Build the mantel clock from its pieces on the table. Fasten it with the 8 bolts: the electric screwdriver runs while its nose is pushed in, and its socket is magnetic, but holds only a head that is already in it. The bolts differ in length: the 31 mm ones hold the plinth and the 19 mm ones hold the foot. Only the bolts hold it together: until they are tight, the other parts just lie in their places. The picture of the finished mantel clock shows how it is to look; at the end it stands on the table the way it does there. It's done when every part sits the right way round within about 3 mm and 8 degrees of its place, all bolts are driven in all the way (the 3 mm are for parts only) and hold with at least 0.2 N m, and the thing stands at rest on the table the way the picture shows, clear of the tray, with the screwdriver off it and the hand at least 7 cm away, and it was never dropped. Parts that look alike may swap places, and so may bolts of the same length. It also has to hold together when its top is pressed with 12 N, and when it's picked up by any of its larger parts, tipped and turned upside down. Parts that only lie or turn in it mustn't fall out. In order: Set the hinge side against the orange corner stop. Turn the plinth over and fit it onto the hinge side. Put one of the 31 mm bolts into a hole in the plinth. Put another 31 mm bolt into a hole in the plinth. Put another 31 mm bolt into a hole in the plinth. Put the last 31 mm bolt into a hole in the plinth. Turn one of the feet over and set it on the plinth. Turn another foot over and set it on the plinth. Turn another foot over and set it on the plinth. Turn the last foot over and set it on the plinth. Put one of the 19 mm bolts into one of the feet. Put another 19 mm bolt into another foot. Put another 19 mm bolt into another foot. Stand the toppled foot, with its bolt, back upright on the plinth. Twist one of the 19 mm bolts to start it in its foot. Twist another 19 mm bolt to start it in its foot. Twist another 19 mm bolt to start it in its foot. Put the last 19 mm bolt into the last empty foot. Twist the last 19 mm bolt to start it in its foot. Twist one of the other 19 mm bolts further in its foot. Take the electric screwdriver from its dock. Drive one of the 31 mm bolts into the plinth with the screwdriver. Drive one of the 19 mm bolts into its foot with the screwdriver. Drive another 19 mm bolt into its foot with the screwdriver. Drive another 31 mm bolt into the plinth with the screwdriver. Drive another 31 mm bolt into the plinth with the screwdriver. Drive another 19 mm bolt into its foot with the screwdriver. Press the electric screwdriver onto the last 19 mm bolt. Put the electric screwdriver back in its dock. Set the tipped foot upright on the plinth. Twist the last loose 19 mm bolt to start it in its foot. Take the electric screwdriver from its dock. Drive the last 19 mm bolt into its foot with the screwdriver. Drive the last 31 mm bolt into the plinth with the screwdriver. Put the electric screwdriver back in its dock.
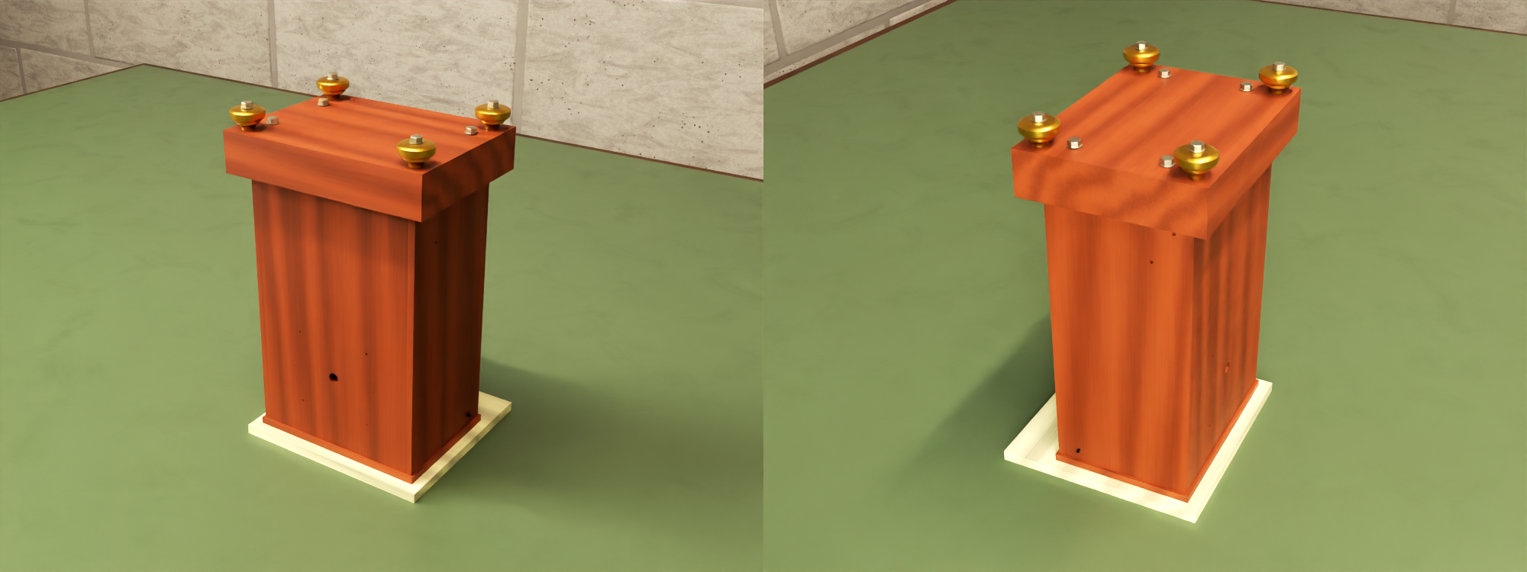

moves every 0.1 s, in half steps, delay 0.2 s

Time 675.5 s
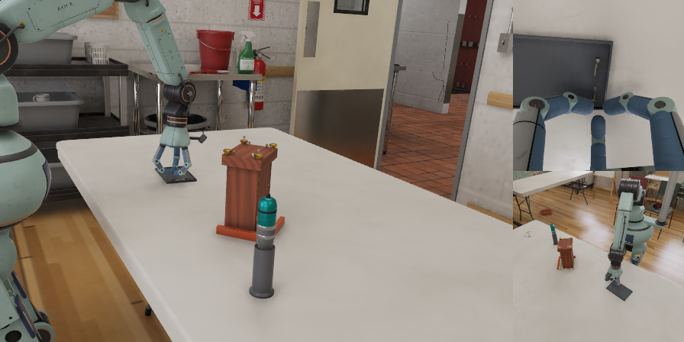C516 R445615612494599490498490401014t500485632i513508632m487507633e417480582

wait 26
R498502501500502500500
R495508504500508500500
R494512507500512500500
R496516506500514500500
R498518505502510499500
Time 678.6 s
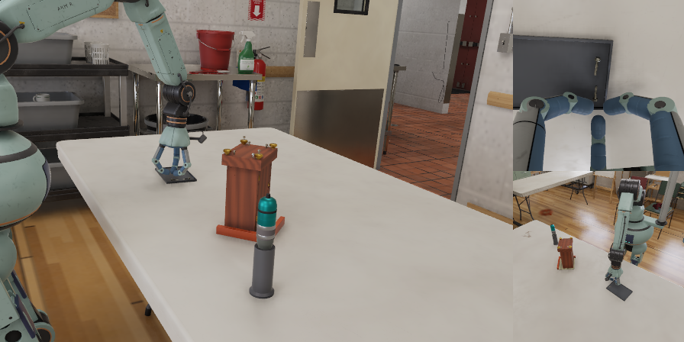C516 R444616612494599491494490401014t500485632i513508632m487507633e417481582

R499518503
R497512503500508500500
R496506506500520500500
R497502508500526500500
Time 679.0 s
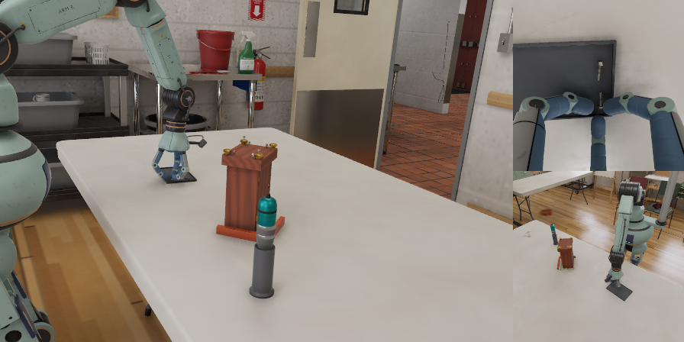C516 R444620613493599492487491401014t500485632i513508632m487507633e417484584

R497502508500528500500
R495502509500530500500
R496500511500528500500
R497500508500522500500
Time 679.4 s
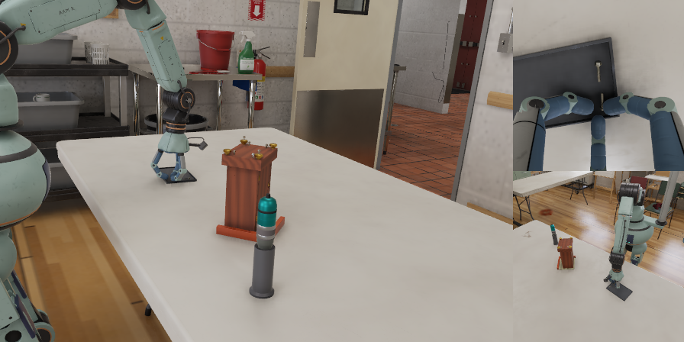C516 R443620615492599493468491406014t500485632i513508632m487507632e417485584

hold
R501500497
R506502493
R507502491
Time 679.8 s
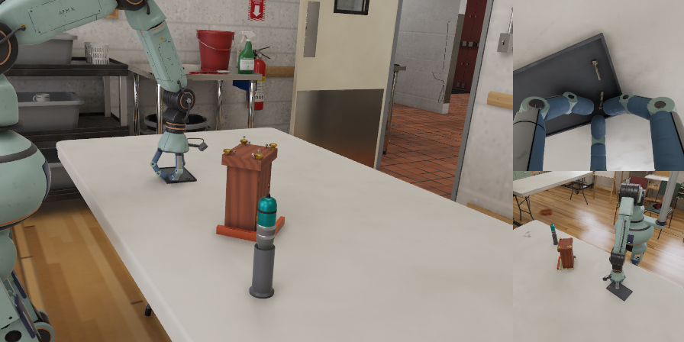C516 R442620616491599494456491411014t500485632i513508632m487507632e417485584

R504502494
hold
Ri501500501
Rm500501501
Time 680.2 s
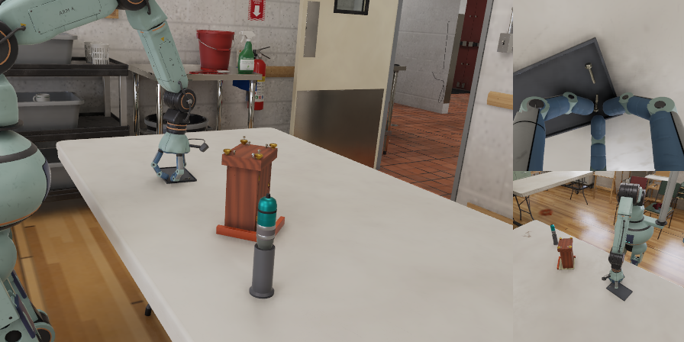C516 R443620615491599494456491411014t500485632i512507632m487507632e418485583

R500502500
Ri502500501m499501501
hold
Ri502501501
Rt500502500i499499501m501500500
Rt500505500i497498500m504498500
Ri496498500
Rt500505500i496498500m504498500
R500496500t500504500i496498500m504498500
R500502500t500504500i496498500m504498500
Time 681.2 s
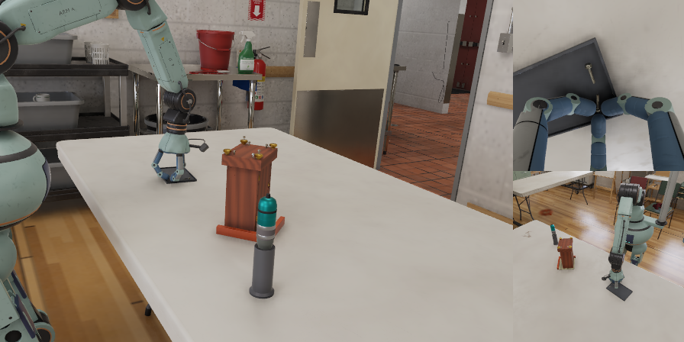C516 R443620615491599494456491411006t500489632i510506632m490506632e418485584

R500506500t500504500i496497500m504497500
Rt500500499i499499500m501499500
R500504500t500502498i497498497m503498497
Rt500503497i496497496m505497496
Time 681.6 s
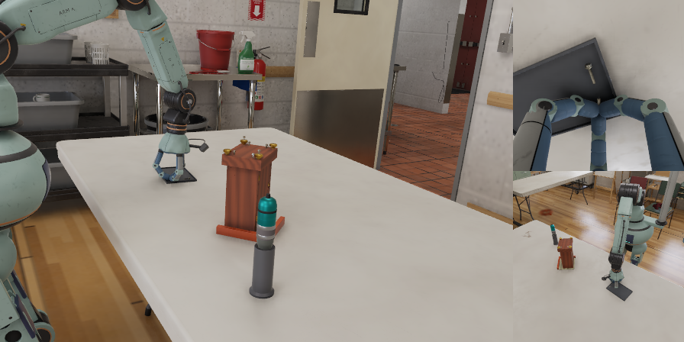C516 R443620615491599494456491411001t500492633i507505633m492504633e418485583

Rm504498497
Ri495497497
Ri494497496m505498497
Rt500504497m506497496
